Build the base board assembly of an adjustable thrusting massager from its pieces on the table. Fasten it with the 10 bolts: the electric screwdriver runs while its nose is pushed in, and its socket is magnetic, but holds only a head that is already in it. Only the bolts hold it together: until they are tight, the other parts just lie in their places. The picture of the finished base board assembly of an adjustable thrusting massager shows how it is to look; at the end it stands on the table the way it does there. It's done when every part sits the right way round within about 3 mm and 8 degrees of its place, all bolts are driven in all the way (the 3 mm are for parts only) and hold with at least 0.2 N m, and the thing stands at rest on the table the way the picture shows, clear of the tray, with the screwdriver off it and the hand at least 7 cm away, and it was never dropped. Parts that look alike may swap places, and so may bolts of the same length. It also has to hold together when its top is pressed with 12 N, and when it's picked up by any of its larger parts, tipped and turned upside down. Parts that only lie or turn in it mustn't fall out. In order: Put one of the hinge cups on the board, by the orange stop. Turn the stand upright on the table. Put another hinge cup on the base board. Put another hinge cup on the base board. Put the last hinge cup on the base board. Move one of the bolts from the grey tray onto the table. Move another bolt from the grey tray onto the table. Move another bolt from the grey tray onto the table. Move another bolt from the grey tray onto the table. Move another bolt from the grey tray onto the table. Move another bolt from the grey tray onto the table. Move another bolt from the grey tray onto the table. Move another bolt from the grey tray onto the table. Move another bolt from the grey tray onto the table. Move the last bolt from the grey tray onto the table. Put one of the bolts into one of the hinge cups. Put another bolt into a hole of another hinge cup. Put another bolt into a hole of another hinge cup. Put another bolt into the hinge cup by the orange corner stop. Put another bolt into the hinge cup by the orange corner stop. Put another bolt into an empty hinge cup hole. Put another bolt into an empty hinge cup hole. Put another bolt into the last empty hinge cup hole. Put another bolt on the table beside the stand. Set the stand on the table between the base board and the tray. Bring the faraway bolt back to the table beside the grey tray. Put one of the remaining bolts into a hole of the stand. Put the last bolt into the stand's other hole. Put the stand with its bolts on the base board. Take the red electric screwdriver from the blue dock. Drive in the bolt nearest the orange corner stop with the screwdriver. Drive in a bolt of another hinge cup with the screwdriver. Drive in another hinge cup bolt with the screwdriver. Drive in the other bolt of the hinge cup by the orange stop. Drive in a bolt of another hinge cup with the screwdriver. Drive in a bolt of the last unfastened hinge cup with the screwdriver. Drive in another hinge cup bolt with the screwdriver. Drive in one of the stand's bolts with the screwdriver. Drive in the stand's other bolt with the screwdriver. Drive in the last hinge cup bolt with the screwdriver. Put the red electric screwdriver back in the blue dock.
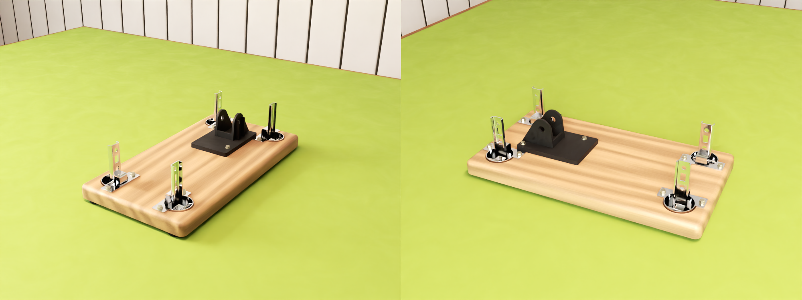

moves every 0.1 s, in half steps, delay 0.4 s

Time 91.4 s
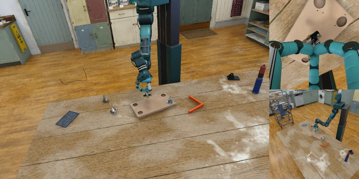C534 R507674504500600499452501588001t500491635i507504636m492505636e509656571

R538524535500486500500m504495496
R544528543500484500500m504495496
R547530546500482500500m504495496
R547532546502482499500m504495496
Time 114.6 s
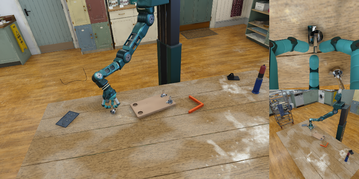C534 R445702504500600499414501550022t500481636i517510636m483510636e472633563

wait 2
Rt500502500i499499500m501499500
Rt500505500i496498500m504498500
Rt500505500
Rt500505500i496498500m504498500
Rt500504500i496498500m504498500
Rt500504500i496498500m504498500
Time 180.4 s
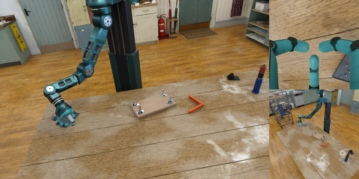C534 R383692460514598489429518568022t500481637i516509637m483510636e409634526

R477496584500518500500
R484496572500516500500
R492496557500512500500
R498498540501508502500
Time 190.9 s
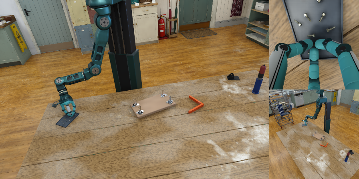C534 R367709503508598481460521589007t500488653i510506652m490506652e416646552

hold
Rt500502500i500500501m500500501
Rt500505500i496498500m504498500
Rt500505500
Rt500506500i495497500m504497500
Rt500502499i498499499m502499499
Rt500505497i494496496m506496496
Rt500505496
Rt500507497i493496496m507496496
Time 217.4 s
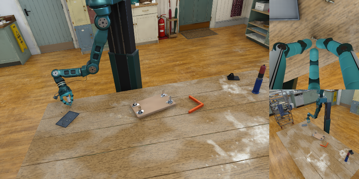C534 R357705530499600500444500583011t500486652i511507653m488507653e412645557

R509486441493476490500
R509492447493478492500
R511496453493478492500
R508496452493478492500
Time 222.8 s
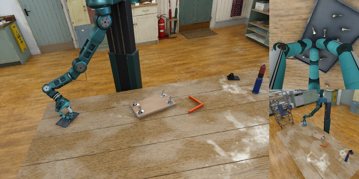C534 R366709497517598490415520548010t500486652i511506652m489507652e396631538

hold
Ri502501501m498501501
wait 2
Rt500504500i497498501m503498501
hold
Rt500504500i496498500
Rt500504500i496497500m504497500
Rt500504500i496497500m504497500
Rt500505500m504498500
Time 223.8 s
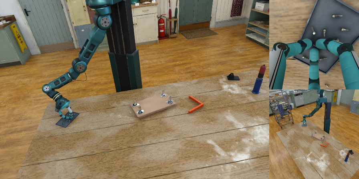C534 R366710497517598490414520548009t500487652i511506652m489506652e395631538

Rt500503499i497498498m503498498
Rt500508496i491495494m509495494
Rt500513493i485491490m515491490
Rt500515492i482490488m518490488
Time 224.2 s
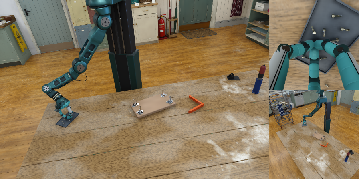C534 R366709497517598490414520548000t500491653i507504653m493504653e395631538

hold
hold
hold
R500498500
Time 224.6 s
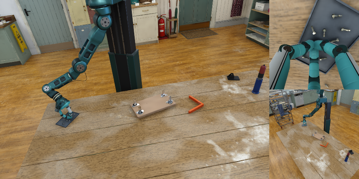C534 R366710497517598490414520548000t500492653i505503652m495503652e395631538

R500492500
R500484500
R494476506
R480468517
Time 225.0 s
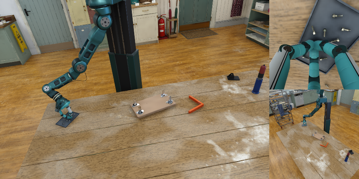C534 R366710497517598490415520548000t500492653i505503652m495503652e395631538

R478472517
R486486508
hold
hold
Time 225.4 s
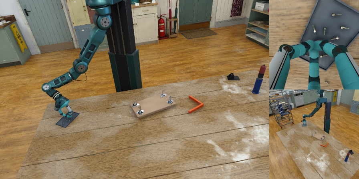C534 R366707497517598490414520548000t500492653i505503652m495503652e397632539

R502500499
hold
hold
hold
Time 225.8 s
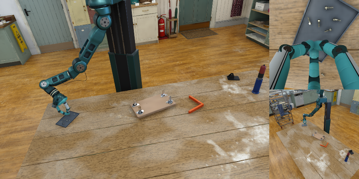C534 R362703500517598490415520548000t500492653i505503652m495503652e395631540

hold
hold
hold
hold
hold
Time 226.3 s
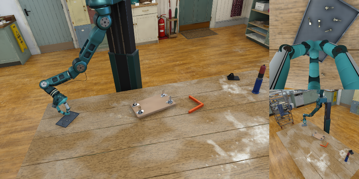C534 R363703500517598490415520548000t500492653i505503652m495503652e395631540

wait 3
R502498499
R505498496500502500500
R514498490502508499500
R529496479503516503500
R545496470506522505500
R558496464506526505500
R559500459504528505500
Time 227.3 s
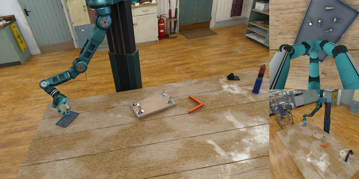C534 R363703499517598490415520548000t500492653i505503652m495503652e396632540

R556506458503528503500
R552514457503528503500
R549522460502528506500
R542524466502524506500
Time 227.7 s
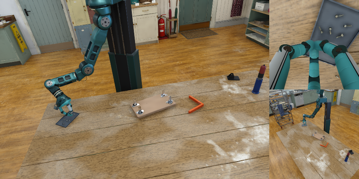C534 R372702493513599491423516562000t500492653i505503652m495503652e408640541

R528520477501516502500
R515516487500508500500
R505516496
R500516500
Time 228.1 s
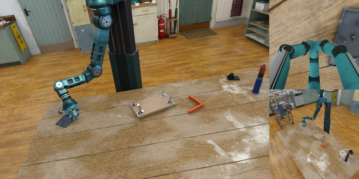C534 R383705484508599492437512577000t500492653i505503652m495503652e420646543

R498510501
R498504499
hold
R500500500t500514492i484491490m515491490
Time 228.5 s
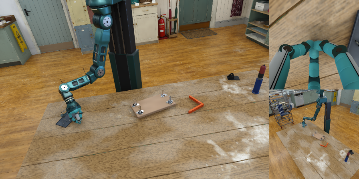C534 R387709481506599492443510582000t500492653i505503652m495503652e423647543

Rt500507495i492495494m508495494
Rt500499498i502501499m498501499
Rt500494499i507504500m493504500
Rt500495500
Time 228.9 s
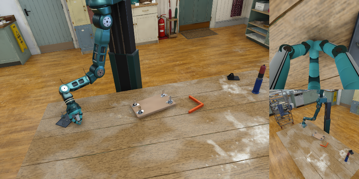C534 R387710481506599492443511582000t500492653i505503652m495503652e423647543

Ri505503501m495503501
hold
R500494500
R500486506
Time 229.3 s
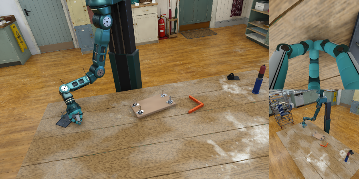C534 R387710481506599492443511582001t500490652i507504651m493504651e423647543

R494476516
R490474522
R494484514500502500500
hold
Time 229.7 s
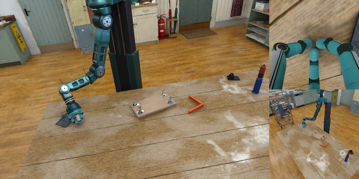C534 R387710481506599492443511582011t500486652i512507652m488507652e423647543

hold
hold
hold
hold
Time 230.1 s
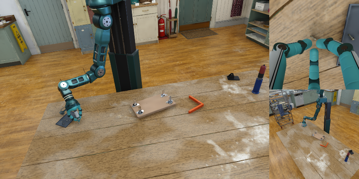C534 R386705484506599491444511582011t500486652i512507652m488507652e424647545

hold
hold
hold
hold
hold
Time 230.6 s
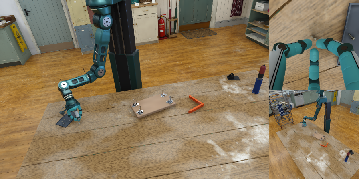C534 R386705484506599491444511582011t500486652i512507652m488507652e424647545

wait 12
R499500502500498500500
R497496505
R488490516498496499500
R476486537497490497500
R464484555496484495500
R452486569494478494500
R449494572494478494500
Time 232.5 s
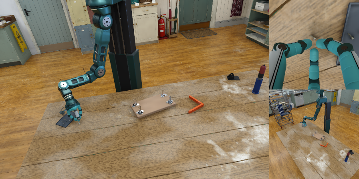C534 R385705484506599491443511582011t500486652i512507652m488507652e423647545

R453506565494480495500
R463512551496484495500
R476512532497490497500
R488510516500494500500
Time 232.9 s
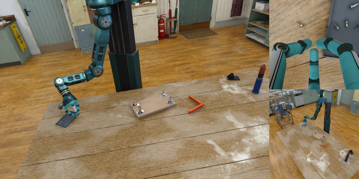C534 R378702495510599489435515574011t500486652i512507652m488507652e418646547

R497510505
hold
R501504498
hold
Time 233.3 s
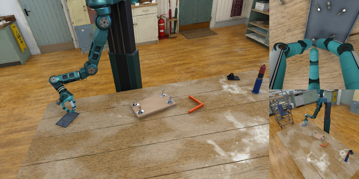C534 R370704507515598486427521565011t500486652i512507652m488507652e410643549

R500500500
hold
hold
R500500500
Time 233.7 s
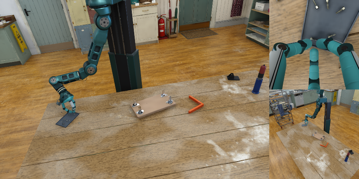C534 R370705507515598487426520564011t500486652i512507652m488507652e409643549

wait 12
R503504497500502500500t500502499i498499499m502499499
R506508494500504500500t500506497i493496496m507496496
R510512493500506500500t500510495i487492492m513493492
R512514490500508500500t500511495i486492492m514492492
R508514493t500508496
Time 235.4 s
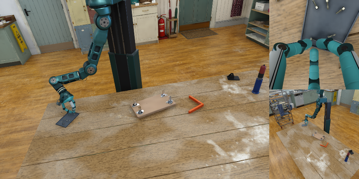C534 R370705507515598487426520565011t500486652i512507652m488507652e409643549

R503512497m510494494
R502508499
R500506500t500506497i490494494m509495494
Rt500505498i492495496m508496496
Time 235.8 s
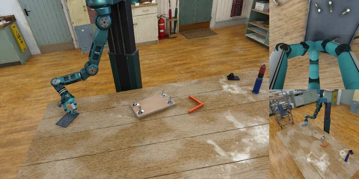C534 R372708505515598486430520568000t500492650i506504649m494504649e411644549

Rt500506497i490494494m509495495
Rt500507497i489494493m510494494
Rt500507496
Ri488493492m510494493
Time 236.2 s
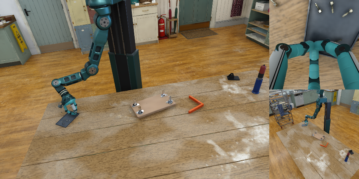C534 R372710505515598486430520568000t500492650i506504650m494504649e412644549

hold
hold
hold
hold
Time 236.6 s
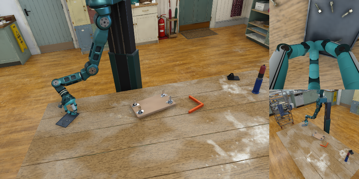C534 R372710505514598486430520568000t500493650i507504650m494503649e411644549

hold
R500498500
R500496500
R500490500i489494493m510494494
R500484500t500507496i488493492m511494493
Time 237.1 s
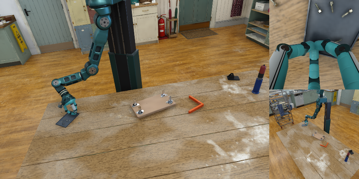C534 R372710505514598486430520568000t500493650i507504650m494503649e412644549

R500500500
hold
hold
R500500500
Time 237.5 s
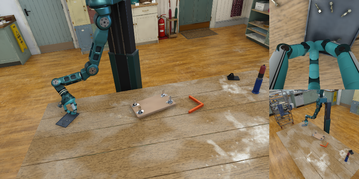C534 R372708505514598486430520568000t500493650i506504650m495503649e412644549

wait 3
R497494503
R490474514
R487460519
R491474513
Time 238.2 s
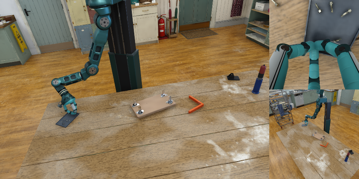C534 R372709505514598486430520568000t500493650i506504650m495503649e412644549

hold
hold
R499500498
hold
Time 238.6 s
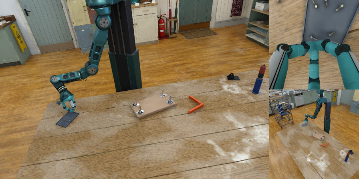C534 R370703508514598486430520568000t500493650i506504650m495503649e411644550

hold
R500500500498500501500
hold
hold
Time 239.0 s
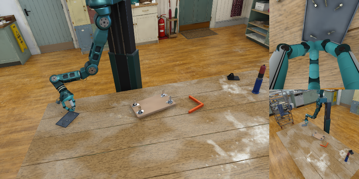C534 R370703508515598486430520568000t500493650i506504650m495503649e411644550

hold
hold
hold
hold
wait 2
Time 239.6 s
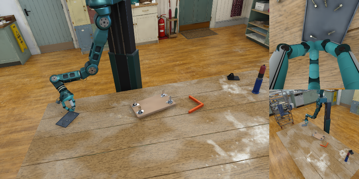C534 R370703508514598485430521568000t500493650i506504650m495503649e411644551

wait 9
R499500498502502499500t500505497i491495494m508496495
R497500497502506499500t500499501i498499499m501500500
R493500490502516501500t500494503i504502502m495503503
R488500481506530505500t500493503i505503503m494504503
R486502469506544505500i504502502
R483502459503556503500
R480502456499564502500
R483502457496564501500
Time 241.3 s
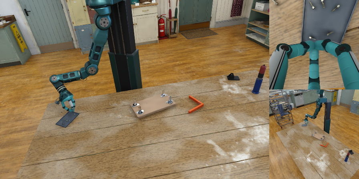C534 R369703507513598486434519572001t500491651i508504651m493504650e411644550

R485502463494552500500
R489502472492538500500
R495504483494522502500
R500506492496510501500
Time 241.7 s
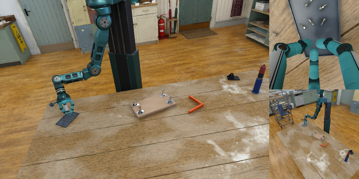C534 R365703499506599485467516593010t500486653i511507653m488507652e416646550

R499506498498504501500
hold
R500502500
hold
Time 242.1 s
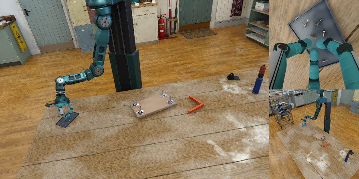C534 R363704492501598480496520598011t500486653i511507653m488507652e421647550

hold
hold
hold
hold
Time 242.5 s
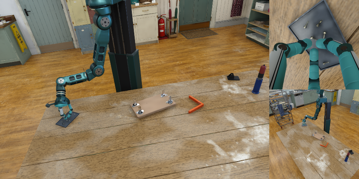C534 R362705492500598479498521598011t500486653i511507653m488507652e421648551

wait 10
R498504494
R497510489500502500500
R497514482
R497516482
R498514488
R499510496
R500508500500502500500
